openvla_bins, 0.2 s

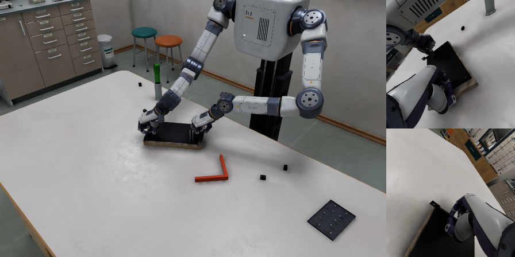R -209 26 1373, -3 77 64, -99 -12 9, 0, tips 18 39 106, 19 51 107, 7 45 63, -10 43 56, -22 42 51. L 32 22 1374, -3 77 64, 99 12 -9, 0, tips 18 -39 106, 19 -51 108, 7 -45 63, -10 -43 56, -22 -42 51. Base. Camera 856, 0 -81 -59

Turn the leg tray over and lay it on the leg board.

128 128 128 128 128 128 0 128 128 128 128 128 128 128 128 128 128 128 128 128 128 128 128 129 128 128 128 128 0 128 127 127 128 128 128 128 128 128 128 128 128 128 128 128 128 128 128
